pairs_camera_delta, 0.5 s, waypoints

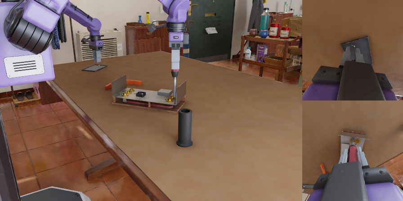R 90 -133 1009, 1 94 35, -7 35 -93, 28. L -341 -257 1709, 2 94 34, 66 25 -71, 17. Base. Camera 1155, -2 -94 -35

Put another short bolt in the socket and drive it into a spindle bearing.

R: position x=+1 y=+6 z=+2 rotation rx=-0.1 ry=+0.1 rz=-0.2 grip=-28 | L: position x=+1 y=+0 z=+0 rotation rx=+0.0 ry=+0.0 rz=+0.1 | base forward=+0 left=+0 turn_left=+0.0
